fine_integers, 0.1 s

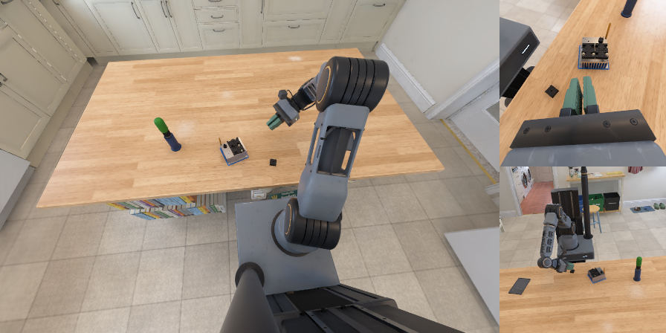R 456 21 135, -33 79 -51, 88 46 14, 7. Base. Camera 4 159 654, 47 -5 -88, -11 -99 0
45612,2091,13493,-10709,-19385,-7808,676,0,0,0

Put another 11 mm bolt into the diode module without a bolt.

45898,7623,13230,-9950,-17809,-7713,0,15,0,-4
